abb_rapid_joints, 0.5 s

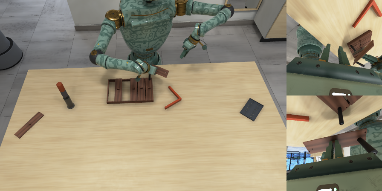R joints 91 38 -73 94 -88 100 73, 478 -74 153, -41 59 -70, -77 -63 -8, 7. L joints 115 57 -92 126 -97 82 74, 435 146 166, 0 -40 -91, 50 -79 35, 26. Torso joints 197. Base. Camera 1363 -399 1190, -55 16 -82, 29 96 -1
T_ROB_R: MoveAbsJ [91.2,37.5,-73.0,94.0,-88.3,100.2,72.7], vmax, fine, tool0;
T_ROB_R: g_MoveTo 6.6;
T_ROB_L: MoveAbsJ [114.6,57.3,-92.4,126.3,-97.3,82.0,74.1], vmax, fine, tool0;
T_ROB_L: g_MoveTo 26.2;
Set_torso [197.4];
Set_base [0.0,0.0,0.0];

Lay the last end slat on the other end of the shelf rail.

T_ROB_R: MoveAbsJ [100.1,51.4,-78.7,102.9,-97.6,108.3,23.1], vmax, fine, tool0;
T_ROB_R: g_MoveTo 0.0;
T_ROB_L: MoveAbsJ [120.0,68.0,-101.4,126.0,-110.0,98.8,56.7], vmax, fine, tool0;
Set_base [-0.2,0.1,0.0];
